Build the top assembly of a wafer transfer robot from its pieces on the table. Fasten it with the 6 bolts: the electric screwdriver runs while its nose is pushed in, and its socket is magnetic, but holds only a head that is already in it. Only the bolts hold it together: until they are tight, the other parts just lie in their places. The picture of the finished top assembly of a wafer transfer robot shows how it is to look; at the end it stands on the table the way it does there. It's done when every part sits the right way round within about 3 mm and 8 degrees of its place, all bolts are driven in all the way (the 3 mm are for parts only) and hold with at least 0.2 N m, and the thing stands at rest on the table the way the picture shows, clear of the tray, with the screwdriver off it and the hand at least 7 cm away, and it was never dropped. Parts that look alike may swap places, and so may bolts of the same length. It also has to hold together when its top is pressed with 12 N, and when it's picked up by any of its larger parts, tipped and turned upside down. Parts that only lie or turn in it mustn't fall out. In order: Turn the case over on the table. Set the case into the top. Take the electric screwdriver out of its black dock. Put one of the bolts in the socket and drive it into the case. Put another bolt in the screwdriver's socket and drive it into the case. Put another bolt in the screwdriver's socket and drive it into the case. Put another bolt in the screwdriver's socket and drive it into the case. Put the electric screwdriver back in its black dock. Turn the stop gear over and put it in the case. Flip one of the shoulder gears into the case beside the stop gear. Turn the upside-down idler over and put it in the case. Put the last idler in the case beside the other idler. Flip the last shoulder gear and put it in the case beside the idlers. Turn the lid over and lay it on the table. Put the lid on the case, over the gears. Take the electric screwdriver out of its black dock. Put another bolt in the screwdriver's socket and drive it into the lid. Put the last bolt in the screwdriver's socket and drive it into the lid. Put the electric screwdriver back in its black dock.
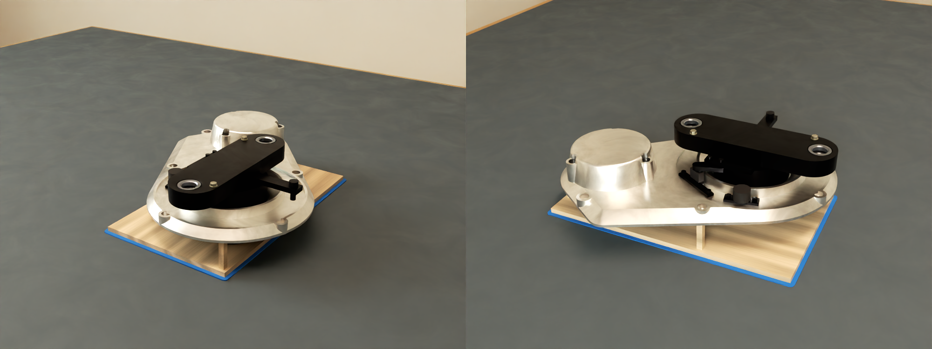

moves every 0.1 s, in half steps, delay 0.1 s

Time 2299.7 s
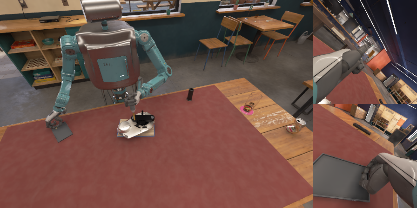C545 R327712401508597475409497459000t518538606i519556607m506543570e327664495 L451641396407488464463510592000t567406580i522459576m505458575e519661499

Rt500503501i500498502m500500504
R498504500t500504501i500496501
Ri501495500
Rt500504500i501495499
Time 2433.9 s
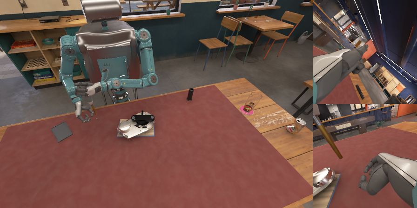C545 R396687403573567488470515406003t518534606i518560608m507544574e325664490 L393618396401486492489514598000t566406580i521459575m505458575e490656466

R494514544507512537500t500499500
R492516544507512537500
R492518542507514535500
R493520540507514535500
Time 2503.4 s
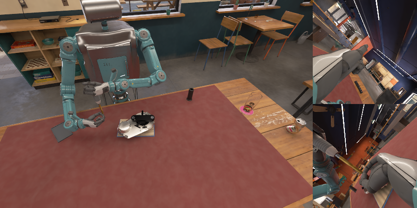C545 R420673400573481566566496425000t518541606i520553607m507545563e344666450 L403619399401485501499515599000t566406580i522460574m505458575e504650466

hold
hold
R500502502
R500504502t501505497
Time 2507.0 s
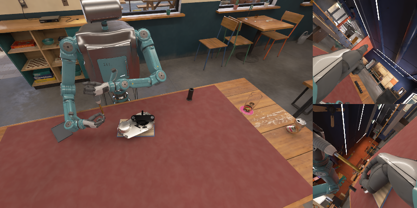C545 R420675400573481566566496425000t519541606i519553607m507545563e344666450 L403619399401485501499515599000t566406580i522460574m505459574e504650466

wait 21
Ri500498500
hold
R500502500
R500504500
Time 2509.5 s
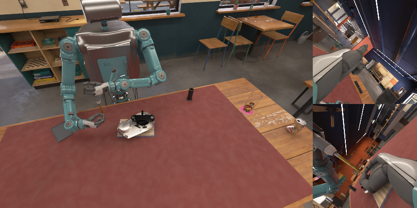C545 R420675400573481566566496425000t519541606i519553607m507545563e344666450 L403619399401485501499515599000t566406580i522460574m505459574e504650466

R500506500
R500508500
hold
R500502500
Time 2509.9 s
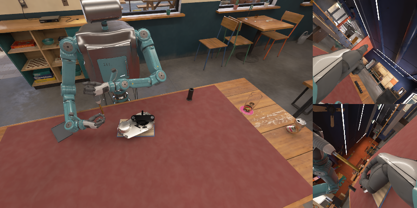C545 R420676400573481565566496425000t519541606i519553607m507545563e345666450 L403619399401485501499515599000t566406580i522460574m505459574e504650466

hold
hold
Rt500506496
hold
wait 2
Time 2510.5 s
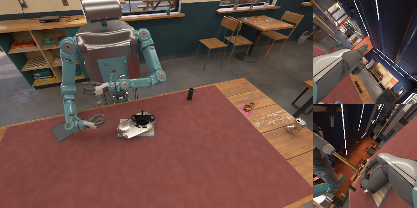C545 R420676400573481566566496425000t518541606i519553607m507545563e345666450 L403619399401485501499515599000t566406580i522460574m505459574e504650466

Rt501505496
Ri501497498
hold
Rt500503499i501495497
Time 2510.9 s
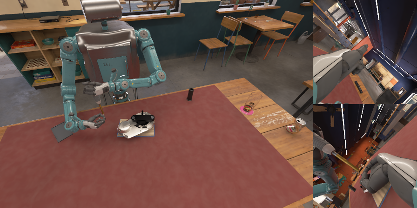C545 R420676400573481566566496425000t518543604i519553608m507545563e345666450 L403619399401485501499515599000t566406580i522460574m505459574e504650466

hold
hold
hold
hold
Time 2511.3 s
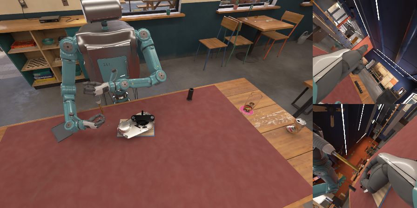C545 R420676400573481566566496425000t518542604i519552607m507545562e345666450 L403619399401485501499515599000t566406580i522460574m505459574e504650466

hold
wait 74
R502500500502500498500 L500498504500508498500
R500500500500500500500 L500500500500500498500
hold
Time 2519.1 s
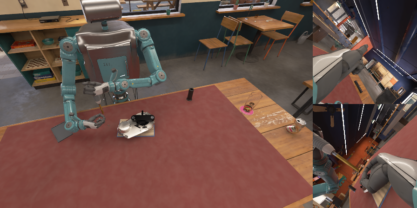C545 R420676400573480565566497425000t518542604i519552607m507545562e345666450 L403618400401486503501515599000t566406580i522460574m505459574e506649465

hold
hold
L500498500
hold
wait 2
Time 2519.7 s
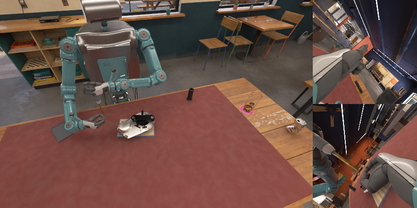C545 R420676400573481566566496425000t518542604i519552607m507545562e345666450 L403619399401486501499514599000t566406580i522460574m505459574e505650465

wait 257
R498500500t500502500i500498499
R492502497494496499500t501503499i501497498 L502496502
R484502495488492501500t500502500i500498499 L504494502
R486502495482488502500t501503499i501496498 L504492500
R490502495476486502500t500503499 L504490500
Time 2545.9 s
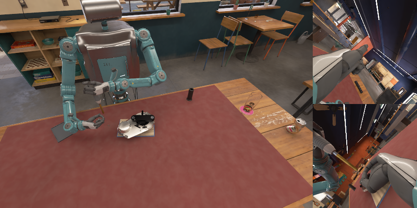C545 R418677399571483568568493427000t518543605i519552607m507545562e345665448 L404618400401486501499514599000t566406580i522460574m505459574e505650465

R492504497472482502500t500501499i500498498m500500502 L506488503
R494506497468480503500t500498501i500501500m500499506 L506488503
R498506500468480503500t500495501i500504500m499501508 L506488503
R500506502468480503500i500504501m499499506 L506488503
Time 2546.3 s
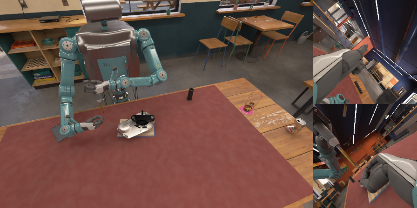C545 R416678399563499578577481438000t518542605i519553607m507544565e348661439 L405616400401486501499514599000t566406580i522460574m505459574e506649465

R502508502468480503500m500500503 L508486503
R504508502468478503500m500500502 L508486503
R504508502470478501500m500500502 L508486503
R504506502470478501500t500499501i499501500m500500504 L508484503
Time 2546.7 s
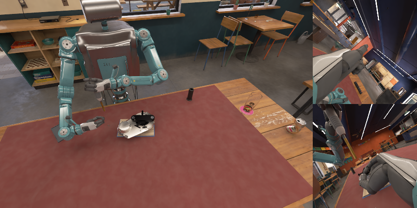C545 R416681400550519584585470456000t518538606i519556608m506544571e353657432 L406613400401486501499514599000t566406580i522460574m505459574e508647465

R504508504470478501500m500500502 L508482505
R504508504468478499500t500499500m500500502 L510480505
R504508504470478499500 L512480505
R506506504470478501500t500499500 L512480503
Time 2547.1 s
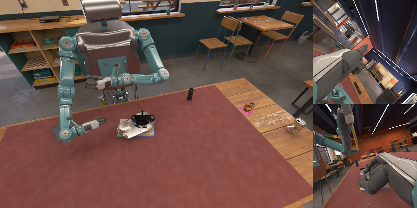C545 R416683400537538585590462478000t518537607i518557608m506544574e357652426 L408610401401486501499514599000t566406580i522460574m505459574e510646464

R506506504470476501500t500499500 L510480503
R505508506470476499500i500501500 L510480505
R506508504470476499500 L512480505
R508508505472476500500t500499500 L512482503
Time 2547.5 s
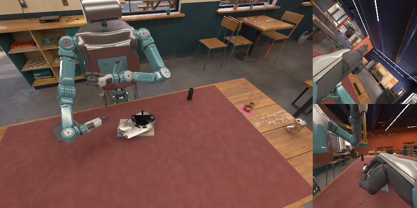C545 R416685401523557579592460502000t518536606i518558608m506544574e361649423 L410606402401486501499514599000t566406580i522460574m505459574e512643464

R508508505472474500500 L512482503
R505508506472474500500 L512482503
R505508506474474500500 L510480503
R505510506474474500500t500499500i500501500 L508482503
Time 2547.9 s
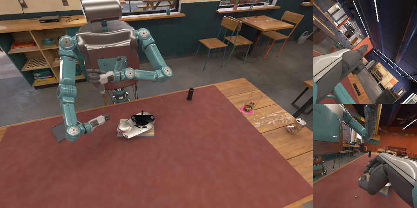C545 R417688402509572569589463527001t518536606i518558608m506544574e364646421 L413602403401486501499514599000t566406580i522460574m505459574e515641464

R507510507472474500500 L508484503
R505510506472474502500t500499500 L510484503
R505508506474474502500 L508484503
R505510506476472502500t500499500 L506486503
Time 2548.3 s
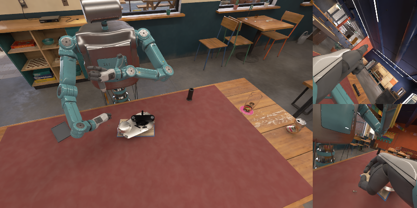C545 R418690403497584554581471550002t518535606i518559608m506544574e365646420 L415599403401486501499514599000t566406580i522460574m505459574e517639463

R505510506478472502500e507490493 L506488503
R505510506478470502500t500499500i500501499 L508490503
R503510506478470504500 L506490501
R503512508478472504500t500499500 L504490500
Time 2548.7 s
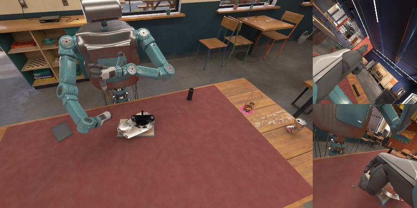C545 R418693403486592536569482570003t517534606i518559608m506544574e366644419 L416596404401486501499514599000t566406580i522460574m505459574e518637463

R503510506480474502500 L504492502
R504510504482476502500i499501500 L504494502
R504512504486482503500 L504494502
R502514504492486501500 L504492500
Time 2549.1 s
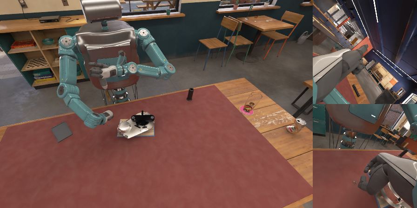C545 R419695404479596518554496584004t517533606i518560607m506544574e368644419 L417595404401486501499514599000t566406580i522460574m505459574e519636463

hold
R500502500498498500500 L500498500
hold
hold
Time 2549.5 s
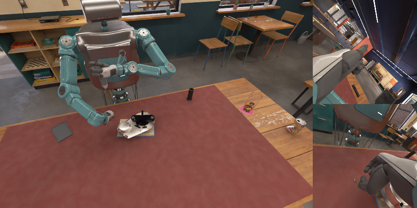C545 R419697404477596513548499588004t517533606i518561607m506544574e369644419 L418594404401486501499514599000t566406580i522460574m505459574e520635463

hold
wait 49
R498506500
R496524500
R494542501
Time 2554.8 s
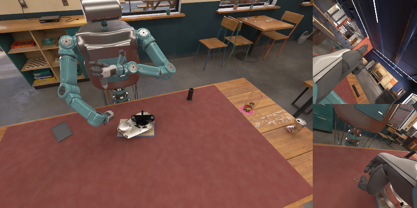C545 R419698404477597513548500588004t517533606i518561607m506544574e368644419 L418594404401486501499514599000t566406580i522460574m505459574e520635463

R492556503
R492558503
R496546500
R500530500
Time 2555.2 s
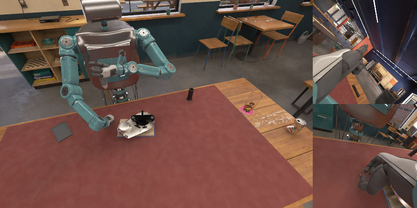C545 R417709405477596513548499588004t517533606i518561607m506544574e370647421 L418594404401486501499514599000t566406580i522460574m505459574e520635463

R500514500
R500504500
hold
hold
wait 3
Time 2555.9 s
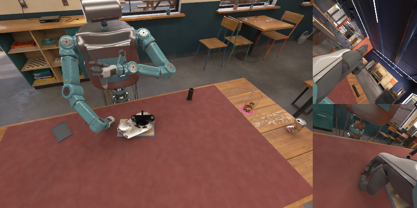C545 R417712404477597513548500588004t517533606i518561607m506544574e372647422 L418594404401486501499514599000t566406580i522460574m505459574e520635463

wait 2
R500502500
hold
R500504500
R500504500
R500506500
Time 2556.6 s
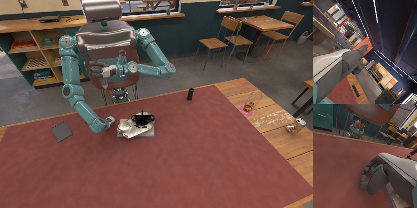C545 R417713404477597513548500587004t518533606i518561607m506544574e373647422 L418594404401486501499514599000t566406580i522460574m505459574e520635463

hold
R500504502
Rt500502500i500498500m500500499
Rt500505499i501496499m500500497
Rt500506498i501495498
Rm500500497
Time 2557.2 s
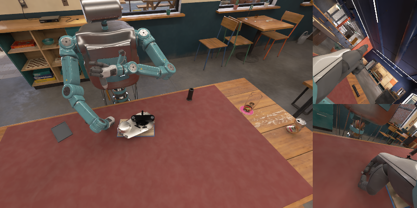C545 R417713404477597513548500588002t518535605i518559607m506544573e373647422 L418594404401486501499514599000t566406580i522460574m505459574e520635463

Rt500503499i500497499m500500497
Rm500500497
R500502500t500502500m500500497
Ri500498500m500500497
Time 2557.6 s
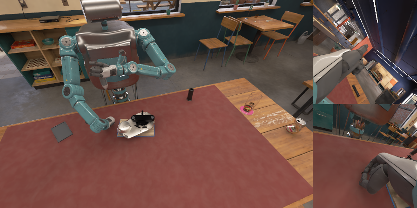C545 R417713404477597513548500588000t518540604i519555605m506544569e373647422 L418594404401486501499514599000t566406580i522460574m505459574e520635463

R500504500t500502500m500500497
Ri500498500m500500497
Rm500500497
Rt500502500
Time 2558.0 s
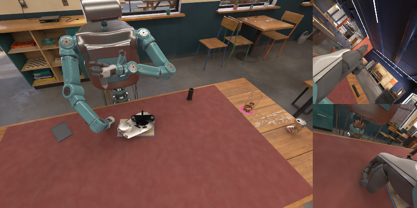C545 R417713404477597513548499588000t518540604i519554605m506544566e373647422 L418594404401486501499515599000t566406580i522460574m505459574e520635463

R498504500t500503500i500498500m500501498
hold
R498502500i500497499
Rt500503499
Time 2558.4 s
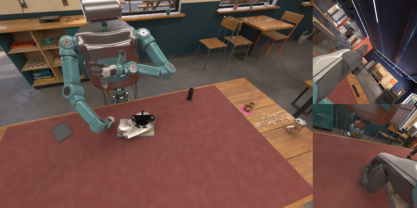C545 R417713404478597513548499588000t518541604i519554606m506545563e373647422 L418594404401486501499515599000t566406580i522460574m505459574e520635463

hold
Ri501496499
hold
hold
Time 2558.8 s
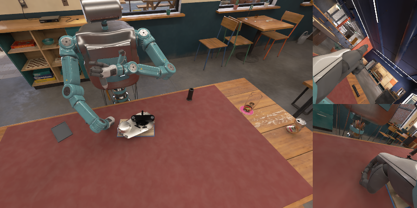C545 R417713404477597513548499588000t518541605i519554606m506545563e373647422 L418594404401486501499514599000t566406580i522460574m505459574e520635463

Re516520521
R498504500t500504498
hold
R498504500500500502500
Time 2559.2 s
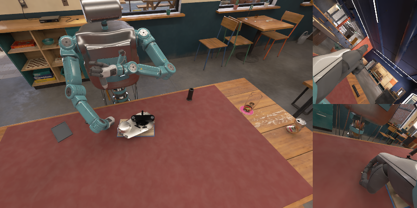C545 R417713404478597513549499587000t518541605i520554607m506545563e375649425 L418594404401486501499515599000t566406580i522460574m505459574e520635463

hold
R498500500
R498496500
R500488502i500496498e487498493
